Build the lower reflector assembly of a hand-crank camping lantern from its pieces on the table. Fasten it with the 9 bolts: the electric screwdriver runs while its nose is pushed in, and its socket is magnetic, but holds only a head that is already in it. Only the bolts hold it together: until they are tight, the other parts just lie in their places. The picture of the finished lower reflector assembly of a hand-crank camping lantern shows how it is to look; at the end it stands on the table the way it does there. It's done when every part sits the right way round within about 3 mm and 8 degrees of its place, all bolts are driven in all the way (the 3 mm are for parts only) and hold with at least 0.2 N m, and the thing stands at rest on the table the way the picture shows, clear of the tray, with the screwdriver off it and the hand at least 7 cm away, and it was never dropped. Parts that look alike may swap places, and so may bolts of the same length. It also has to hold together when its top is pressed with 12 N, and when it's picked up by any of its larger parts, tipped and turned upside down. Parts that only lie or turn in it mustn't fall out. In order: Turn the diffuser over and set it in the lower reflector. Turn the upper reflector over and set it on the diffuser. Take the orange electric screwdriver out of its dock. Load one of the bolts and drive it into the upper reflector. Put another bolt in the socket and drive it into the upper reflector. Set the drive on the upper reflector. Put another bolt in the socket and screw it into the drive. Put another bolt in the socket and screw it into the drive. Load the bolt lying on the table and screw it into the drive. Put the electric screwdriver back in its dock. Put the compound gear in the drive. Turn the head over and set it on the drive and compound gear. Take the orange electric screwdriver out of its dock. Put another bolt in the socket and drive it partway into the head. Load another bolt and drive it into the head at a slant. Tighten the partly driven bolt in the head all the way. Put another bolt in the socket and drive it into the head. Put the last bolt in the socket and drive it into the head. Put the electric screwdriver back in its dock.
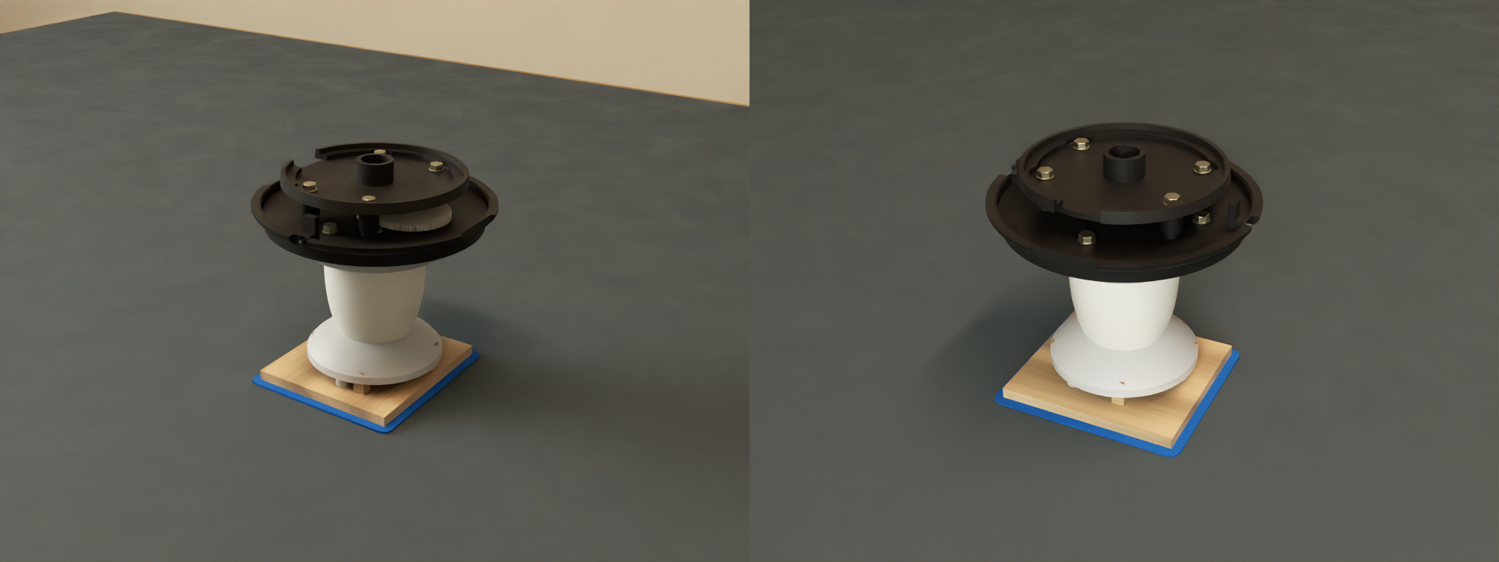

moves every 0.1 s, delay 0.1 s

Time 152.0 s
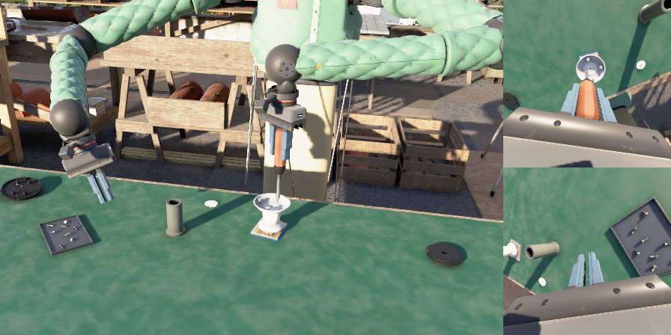C525 R412646504536590476408529473008e364575639 L518617508499600499436500577029e644545525

R483507498497485510500
R483507499497485510500
R483507499497485509500
R483508498497484509500
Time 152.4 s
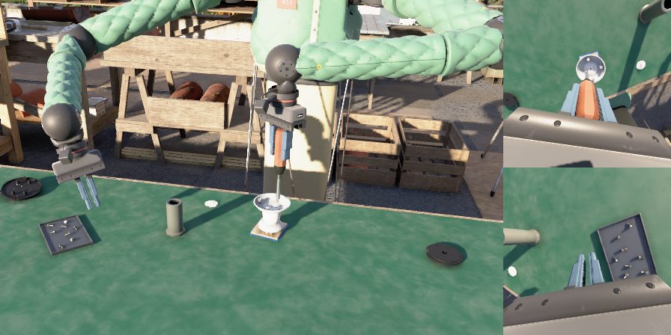C525 R404650503528594479414515451008e365574637 L518617507499600499436500577029e644545525

R484509498498484509500
R485510498499486509500
R487511499499488507500
R490513500499491505500e506504488
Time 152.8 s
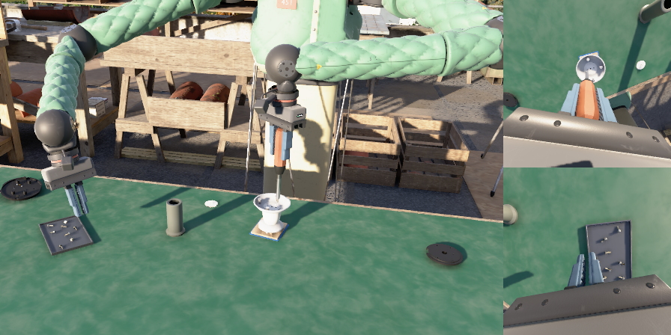C525 R397655501520596482426503432008e366575634 L518617508499600499436500577029e644545525

R493513500499495504500
R497509500499498502500
R500507501
hold
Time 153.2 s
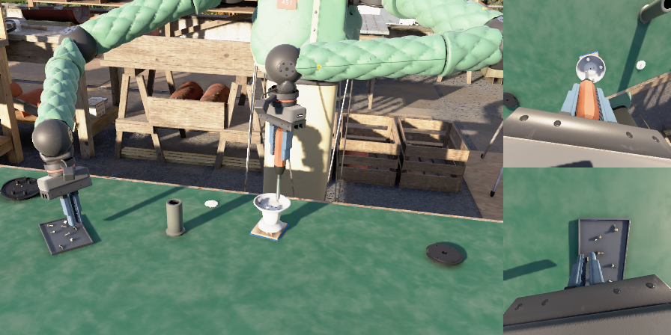C525 R394661501518597483431500427008e367576633 L518617507499600499436500577029e644546525

R502499500
hold
hold
R501498501
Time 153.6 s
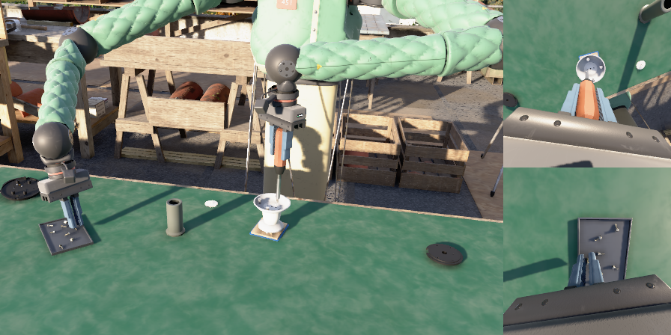C525 R394662501518597483431499427008e367576633 L518617508499600499436500577029e644546525

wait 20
L500500500
L499502499
L499503499
L500503500
L501502501
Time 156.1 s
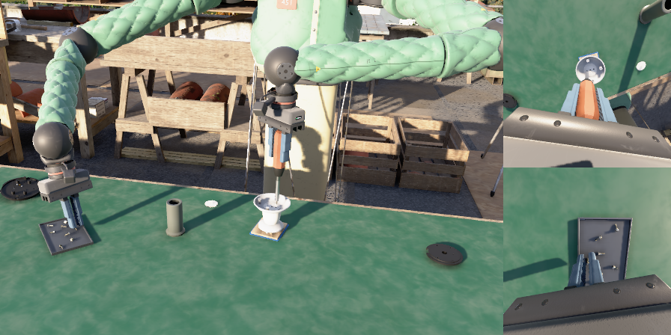C525 R394662501518597483431499427008e367576633 L517618507499600500436500577029e643547525

L502501501
L502500500
L501500500
L501500501
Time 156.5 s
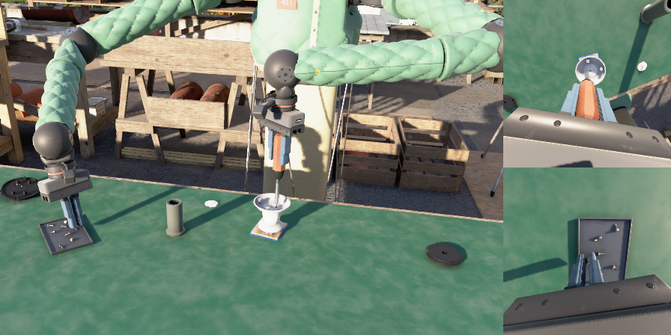C525 R394662501518597483431499427008e367576633 L517620507499600499436500577029e643547525

hold
L501499501
L501499501
hold
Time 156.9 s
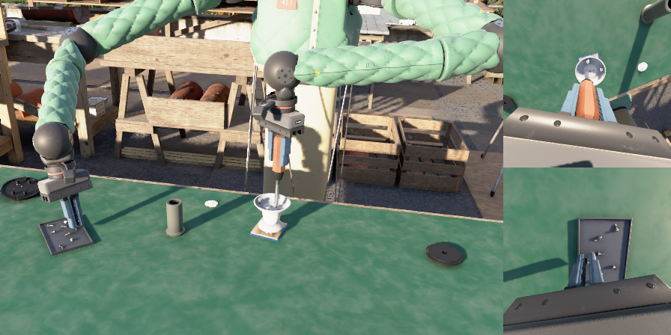C525 R394662501518597483431499427008e367576633 L517620507499600499436500577029e643548525

hold
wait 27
L501500500
L501501499
L502501500
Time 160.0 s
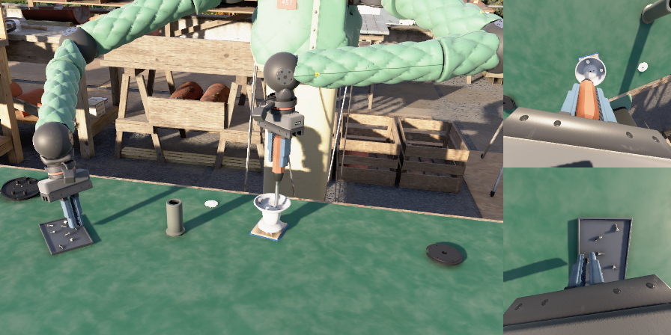C525 R394662501518597483431499427008e367576633 L517621506499600500436500577029e643548525

L503499502
L502499504
L501499504
L499499503
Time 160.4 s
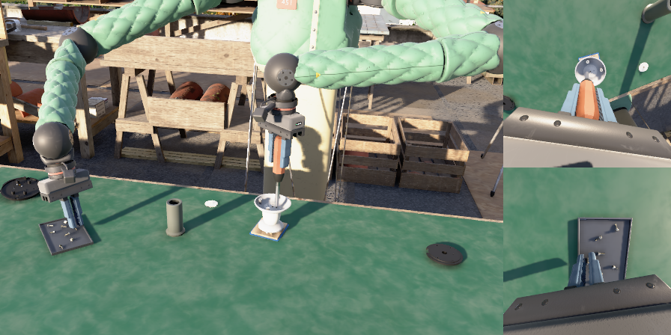C525 R394662501517597483431499427008e367576633 L517621507499600499436500577029e643548525

L498499501
L499500499
L501500498
L503500499
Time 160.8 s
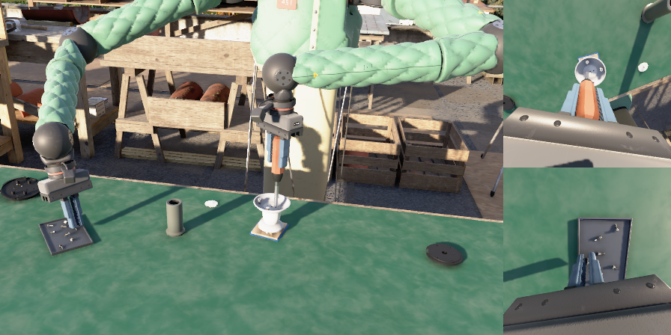C525 R394662501518597483431499427008e367576632 L517621507500600500436500577029e642548525

L504500500
L503500502
hold
L501499502
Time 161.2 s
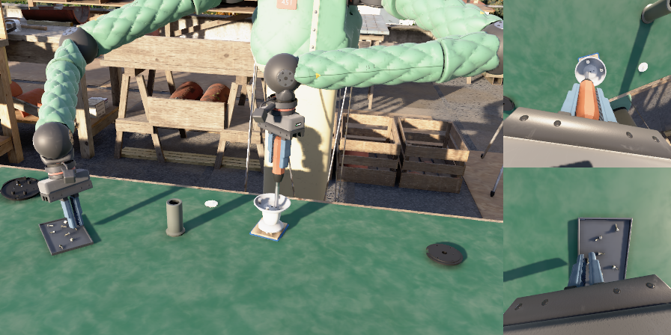C525 R394662501518597483431499427008e367576632 L517621507499600499436500577029e643549525

L500499502
hold
L501499501
hold
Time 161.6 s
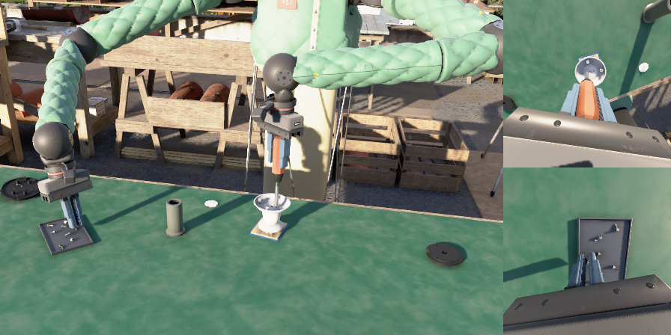C525 R394662501518597483431499427008e367576632 L517621507500600499436501577029e643548525

L502499501
hold
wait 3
L501499501
hold
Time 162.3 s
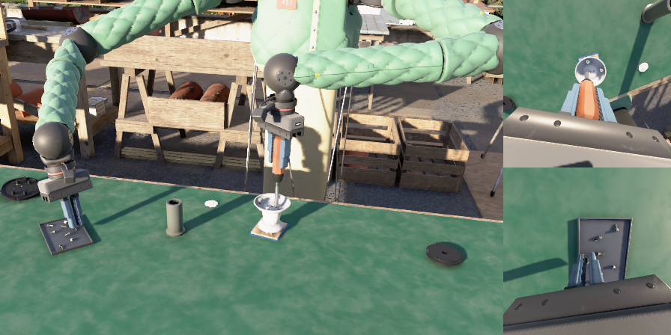C525 R394662501518597483431499427008e367576633 L517621507499600499436500577029e643548525

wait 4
L501500501
L501501501
L501502501
L501503501
L501503501
L501503501
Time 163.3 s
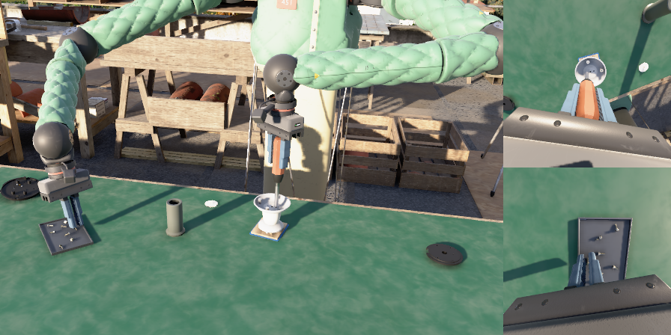C525 R394662501518597483431499427008e367576632 L517622507499600499436500577029e643549525

hold
hold
hold
L502502502
